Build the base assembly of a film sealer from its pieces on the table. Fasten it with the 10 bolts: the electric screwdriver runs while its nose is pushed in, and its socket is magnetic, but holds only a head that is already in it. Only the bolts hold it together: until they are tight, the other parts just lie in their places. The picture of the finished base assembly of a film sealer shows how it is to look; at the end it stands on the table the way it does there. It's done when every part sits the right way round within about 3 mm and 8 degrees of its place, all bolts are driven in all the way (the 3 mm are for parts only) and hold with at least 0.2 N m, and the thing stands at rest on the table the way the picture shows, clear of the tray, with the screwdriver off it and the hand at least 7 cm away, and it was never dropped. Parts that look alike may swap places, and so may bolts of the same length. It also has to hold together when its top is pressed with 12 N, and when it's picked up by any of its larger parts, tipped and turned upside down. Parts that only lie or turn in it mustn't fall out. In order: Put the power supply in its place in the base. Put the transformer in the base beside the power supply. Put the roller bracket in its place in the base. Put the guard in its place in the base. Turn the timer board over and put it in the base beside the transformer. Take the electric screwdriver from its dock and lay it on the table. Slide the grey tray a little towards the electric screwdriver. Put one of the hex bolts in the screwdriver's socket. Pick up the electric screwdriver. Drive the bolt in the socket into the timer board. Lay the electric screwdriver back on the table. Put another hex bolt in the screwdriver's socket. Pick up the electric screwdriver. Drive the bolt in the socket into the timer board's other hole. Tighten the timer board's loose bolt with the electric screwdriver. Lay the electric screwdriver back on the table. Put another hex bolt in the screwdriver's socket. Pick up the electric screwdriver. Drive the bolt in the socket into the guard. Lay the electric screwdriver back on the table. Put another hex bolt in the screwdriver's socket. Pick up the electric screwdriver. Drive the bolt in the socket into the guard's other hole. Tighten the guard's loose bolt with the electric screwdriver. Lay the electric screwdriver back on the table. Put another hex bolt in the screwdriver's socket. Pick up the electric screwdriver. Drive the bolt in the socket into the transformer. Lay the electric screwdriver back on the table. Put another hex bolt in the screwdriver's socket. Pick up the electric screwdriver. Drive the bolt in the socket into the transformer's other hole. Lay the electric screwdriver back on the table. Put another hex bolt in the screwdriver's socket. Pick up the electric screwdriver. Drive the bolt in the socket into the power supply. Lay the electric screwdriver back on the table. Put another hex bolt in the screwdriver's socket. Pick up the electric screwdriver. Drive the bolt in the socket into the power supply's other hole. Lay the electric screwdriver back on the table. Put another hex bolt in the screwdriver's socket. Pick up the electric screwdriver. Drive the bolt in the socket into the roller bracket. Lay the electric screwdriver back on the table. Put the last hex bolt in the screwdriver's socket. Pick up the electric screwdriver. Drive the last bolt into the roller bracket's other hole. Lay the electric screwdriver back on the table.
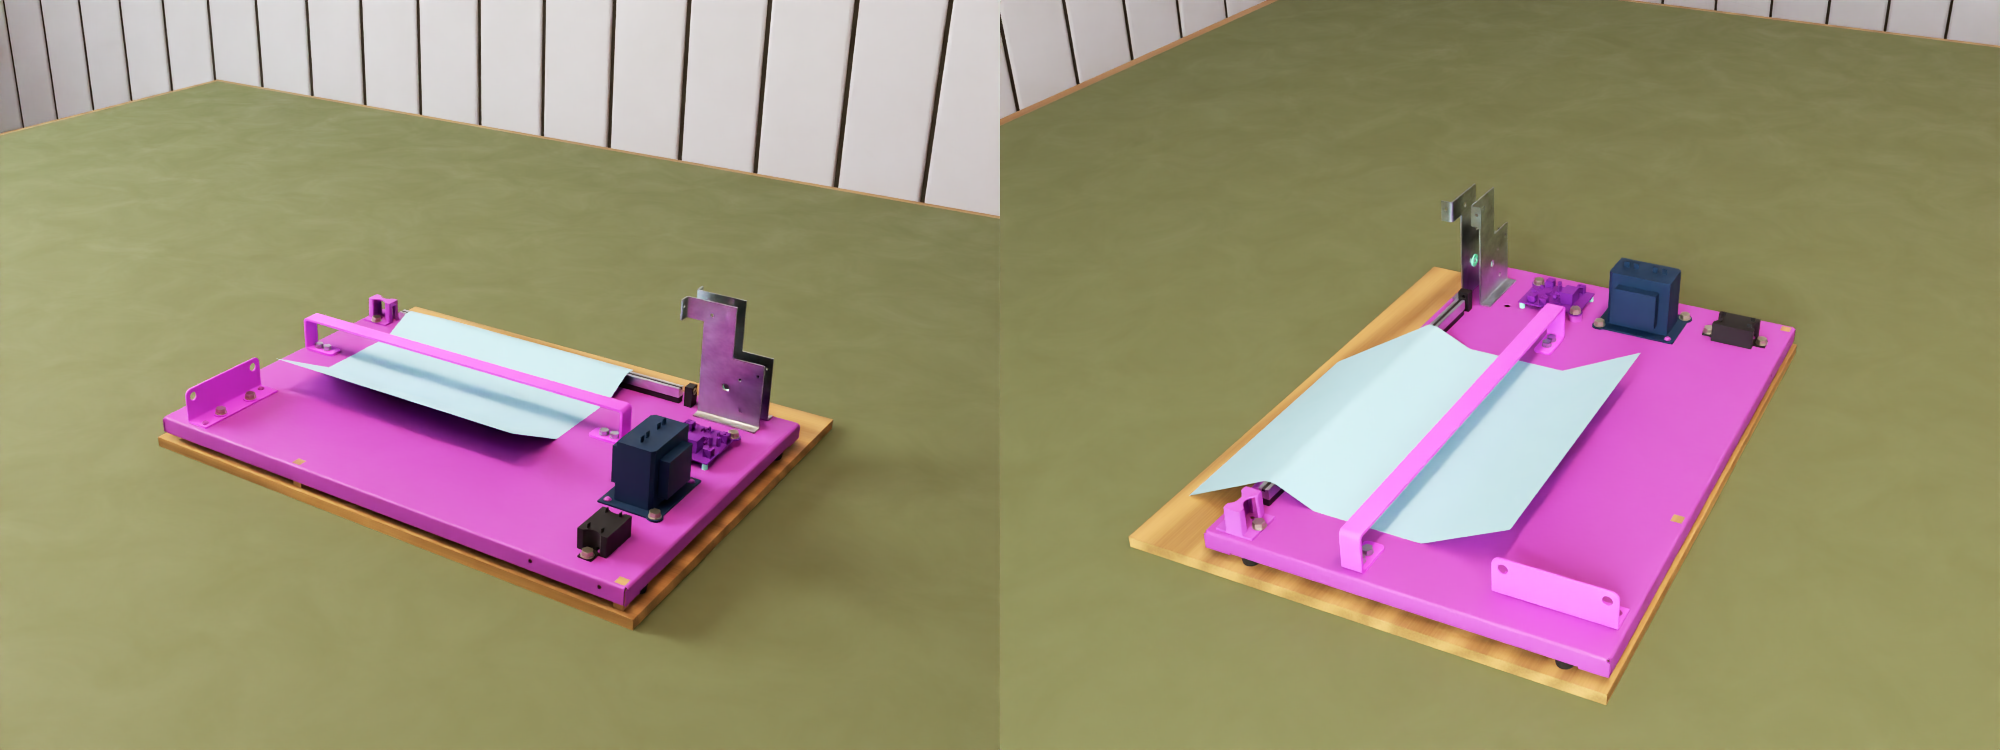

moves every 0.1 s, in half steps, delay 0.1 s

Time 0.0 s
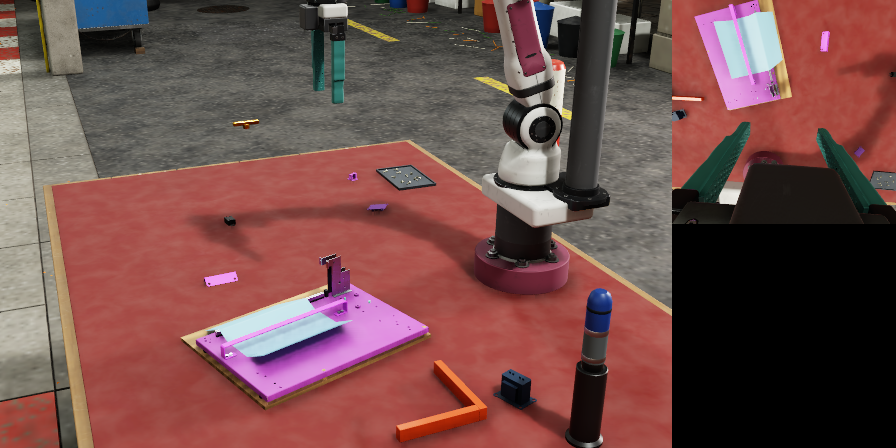C523 R496584587499600500465500594080

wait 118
R496508497500498500500
R493518494
R490534488502494498500
R487548483502492498500
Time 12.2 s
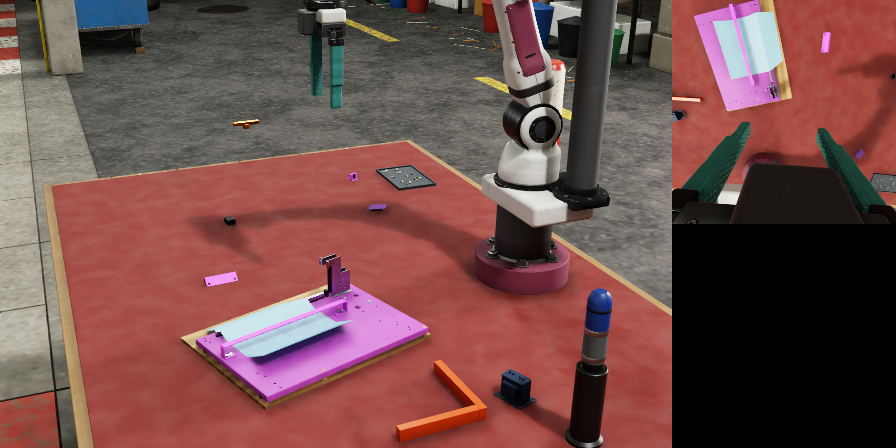C523 R495588585500600501463499593080

R484566476502488500500
R481578472502488500494
R483586466502486500500
R485590464502486500483
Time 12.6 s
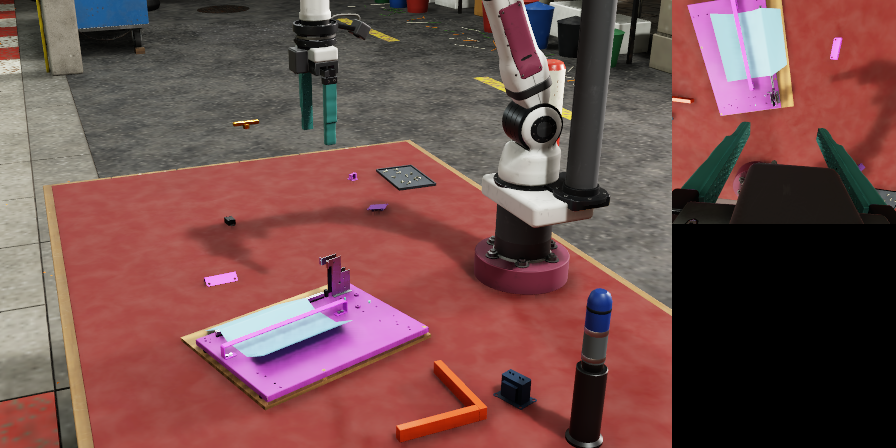C523 R491604579500600503455497589078

R489590463500486500500
R493592464500488500488
R501592464498488502500
R509594465498490502489
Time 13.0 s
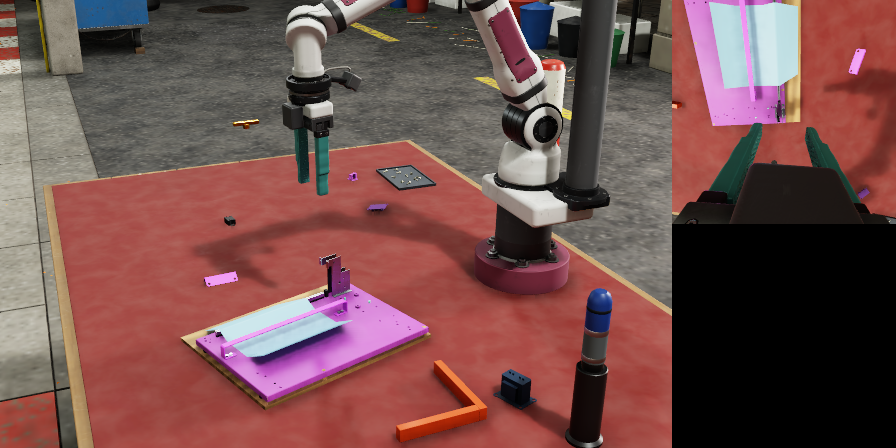C523 R490626571501600504446497584045

R516596462498490502500
R520596461496490501489
R522594462496492501500
R524588462496492501497
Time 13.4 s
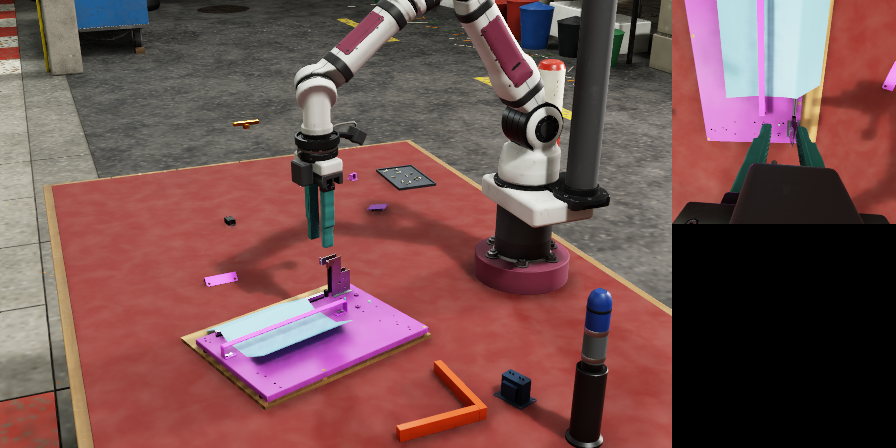C523 R494644564501600503441498581030

R523574468496494501500
R522556474496496501500
R518538483
R514526493498498502500
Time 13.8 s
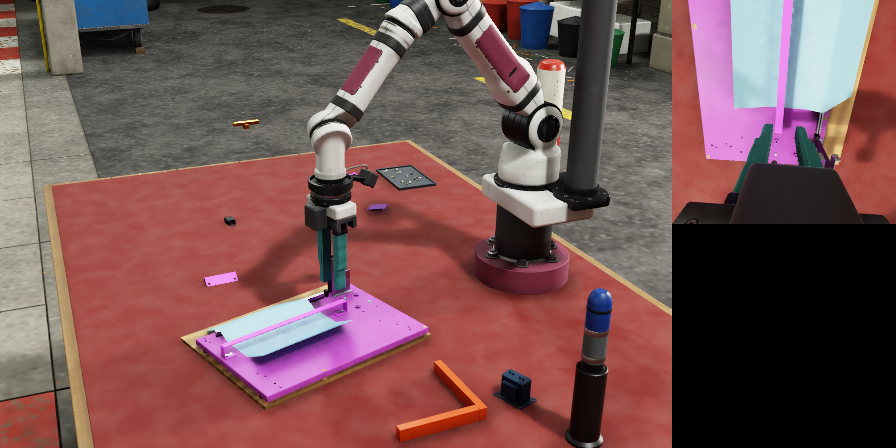C523 R498657558500600501438499579026

R507512495
R502504498
hold
hold
hold
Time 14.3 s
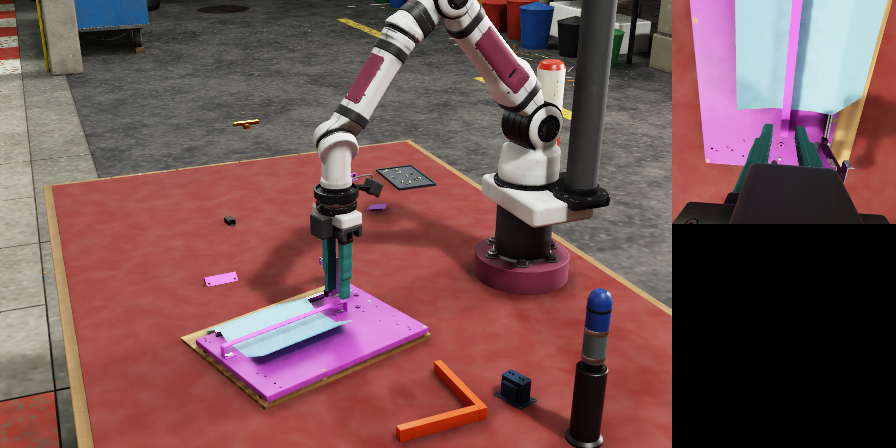C523 R499658558499600500438500578026

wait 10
R500502500
R500506502
R500512502
R502518502
R502522502500498500503
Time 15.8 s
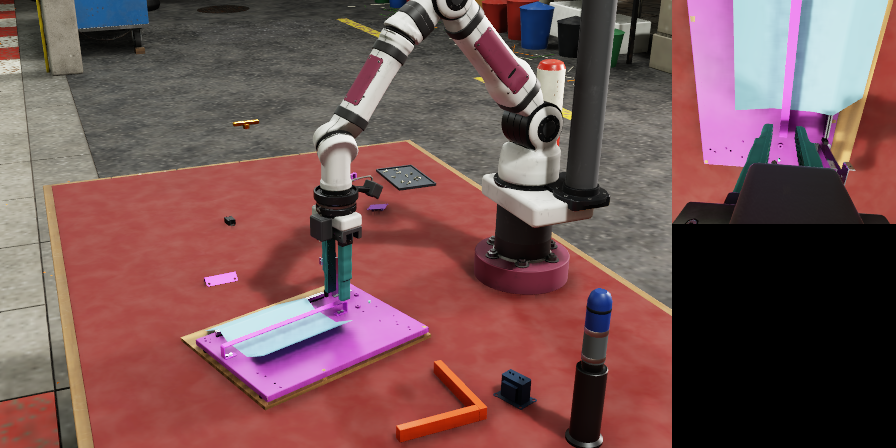C523 R499660558500600500438500578026

R502522502
R502516502500500500494
R500510502
R498506502
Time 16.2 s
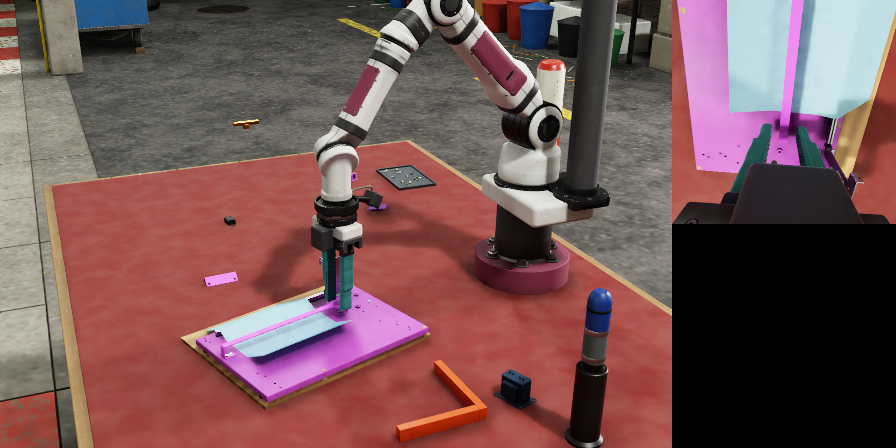C523 R499664559500600500438500578029

hold
R500500500
hold
R500500500500500500474
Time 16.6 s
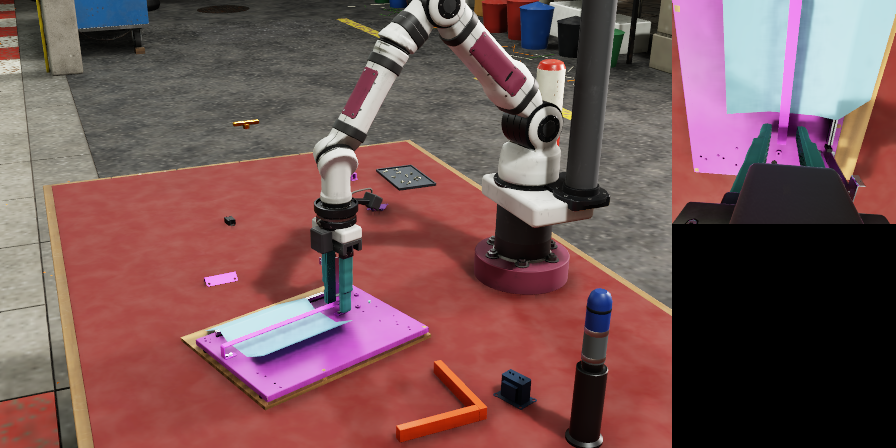C523 R499665559500600500438500578021

hold
hold
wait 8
R501500504
R503500507
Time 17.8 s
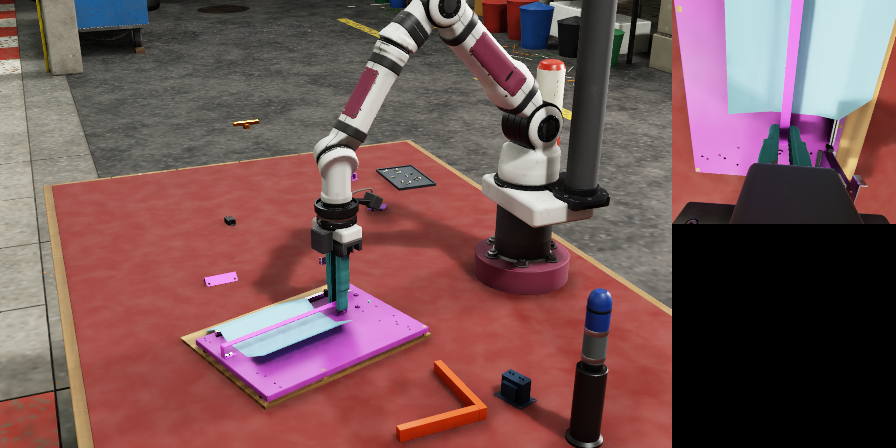C523 R499665559500600500438500578010

R506500511
R509498514500498500500
R510498518
R510500518
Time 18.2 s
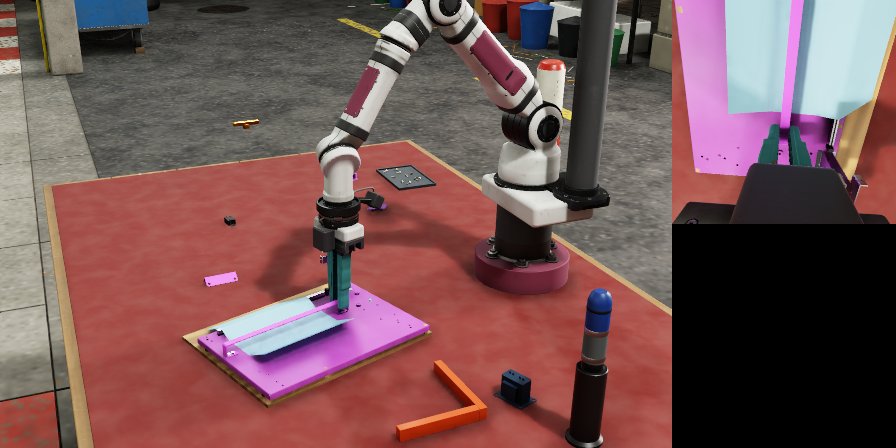C523 R500665561499600499437500577011

R511500517502500498500
R511500517
R507500514
R506500509
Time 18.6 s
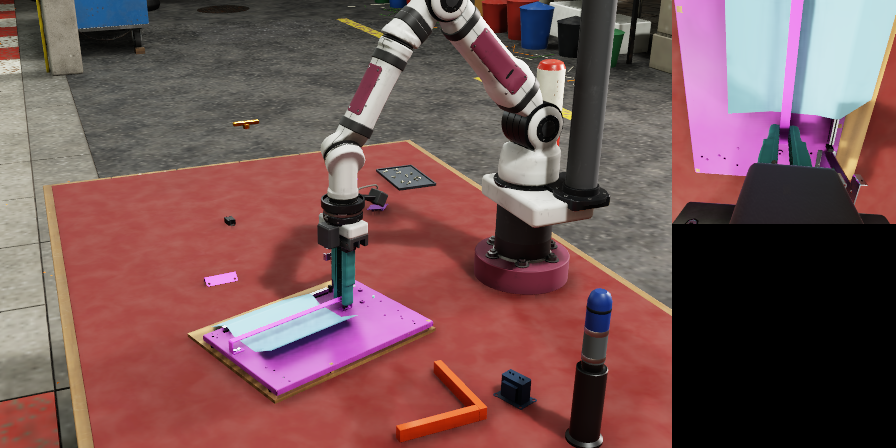C523 R502665564499600500436500577011

hold
hold
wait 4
R502500502500500498515
R502500502500500498514
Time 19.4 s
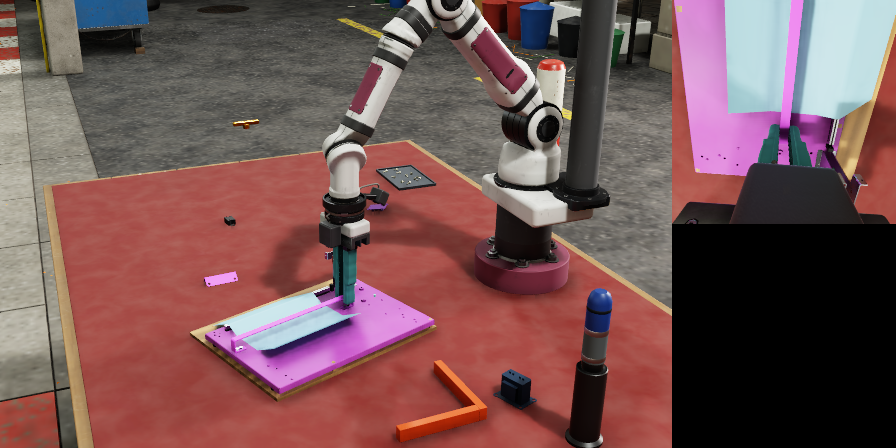C523 R502665564499600500436500577010

hold
hold
R500496500
R502492500
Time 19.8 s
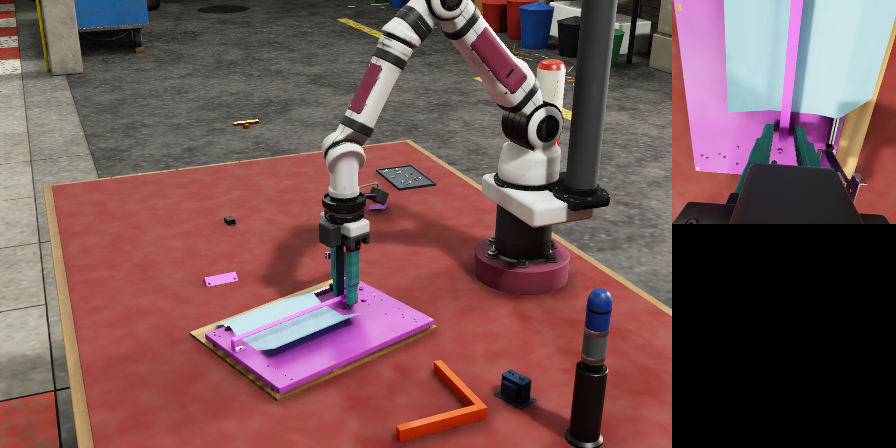C523 R502664564500600500436500577024

R502484500500500500504
R502476500
R500468502500500500506
R500466502
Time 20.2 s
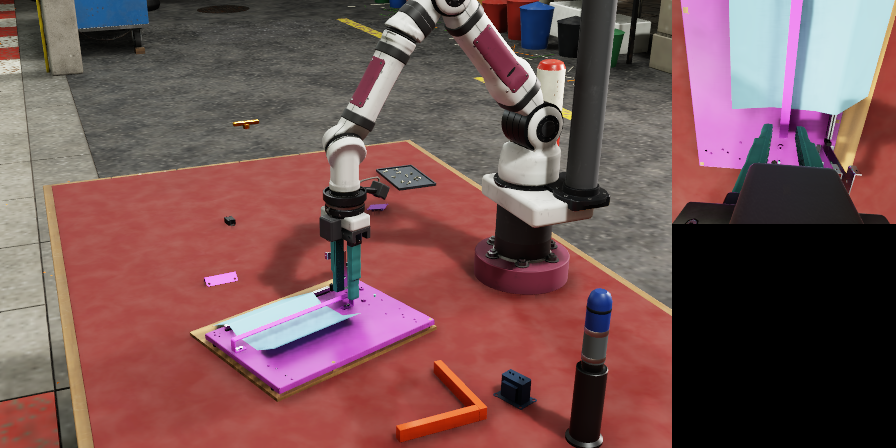C523 R503660565500600500436500577030

R498470502
R500480500
R502490498
R500496498
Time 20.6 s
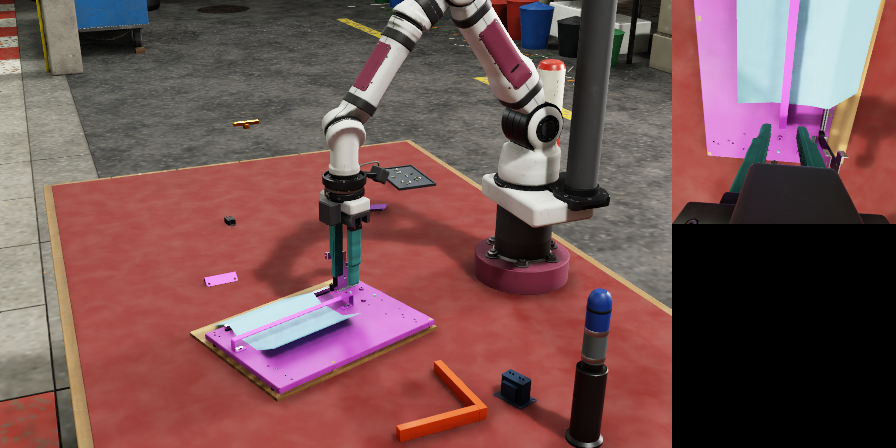C523 R502655565500600500436500577030

hold
hold
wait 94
R498500502500498500505
R489500506502496500500
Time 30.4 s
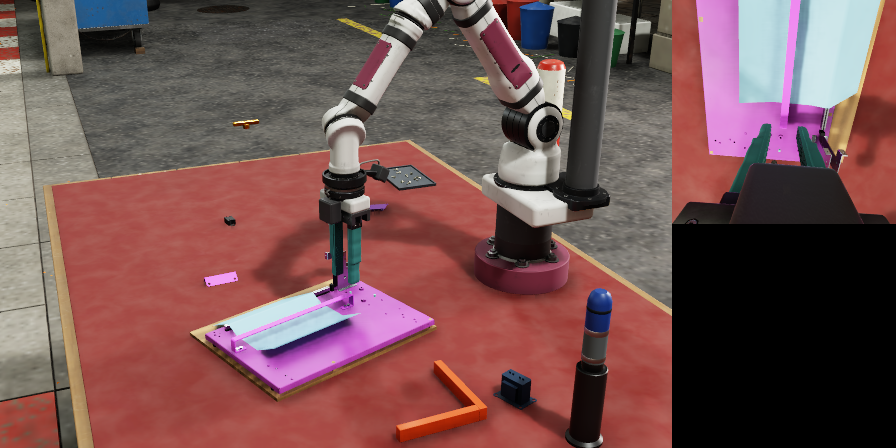C523 R502655565500600500436500577030

R477500514504490501510
R463500523504484499500
R448502532506478499504
R434502544508472500500
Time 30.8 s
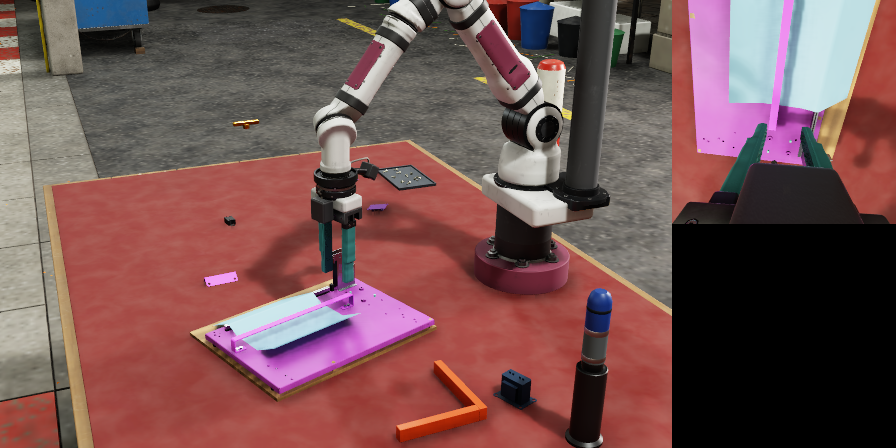C523 R496655568500600502430499571044

R423502556508466500505
R419504565510464500500
R420506571510464500504
R420508573510466500500
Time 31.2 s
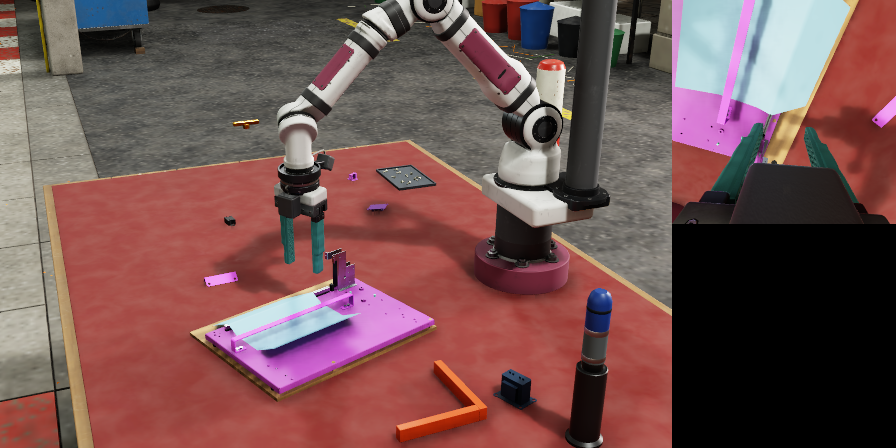C523 R480655580500600509415496552053

R422510574510466500504
R425508578512466500500
R430506584512466500503
R437506587510466500500
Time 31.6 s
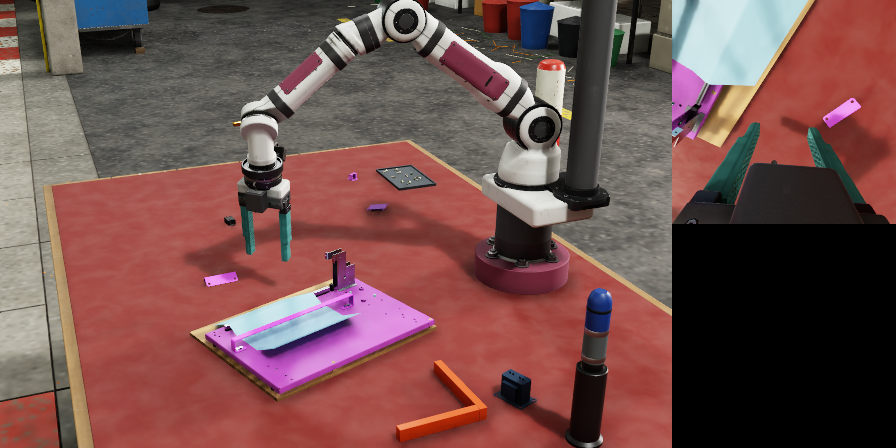C523 R464657597499599515404495529060

R443506590510466502500
R444506593510468502500
R450506594510470500500
R458504595510468500500
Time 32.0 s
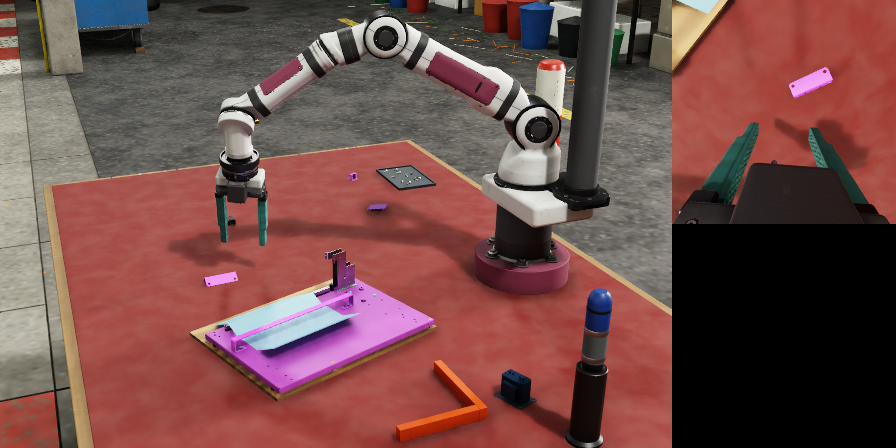C523 R452658616496598521400495505060

R466502595510468502500
R472502598510470502500
R473504601510470500500
R477504603508470500500
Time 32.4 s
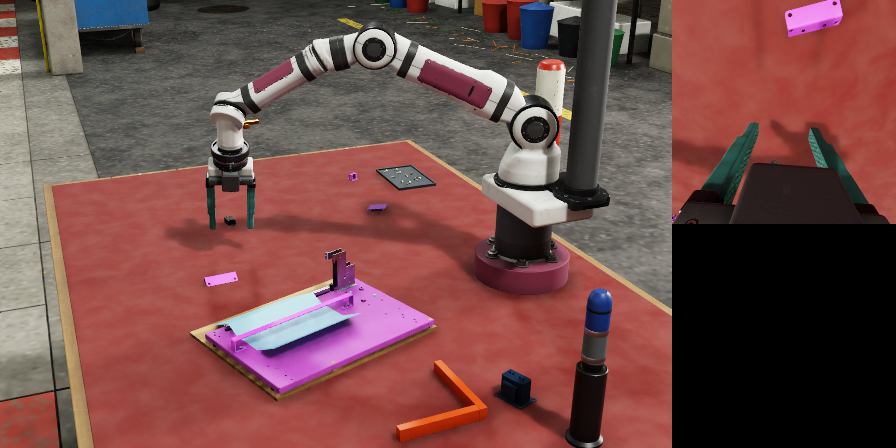C523 R445659639490596526402496480060

R480504606508472500500
R483502605510474500500
R486502597508476500500
R489502582506478501500
